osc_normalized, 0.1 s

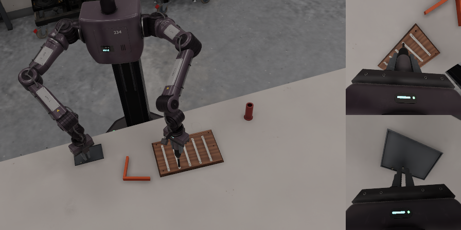R 518 -183 792, 2 2 -100, -63 78 0, 9. L 609 280 933, 1 -1 -100, -65 -76 0, 31. Base. Camera 1642 324 2324, -66 -3 -75, 3 100 -7

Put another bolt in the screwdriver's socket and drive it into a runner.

[-0.015, -0.007, -0.019, 0.000, 0.000, 0.000, 0.82, 0.001, -0.001, -0.006, 0.000, 0.000, 0.000, 1.00, 0.000, 0.000, 0.000]
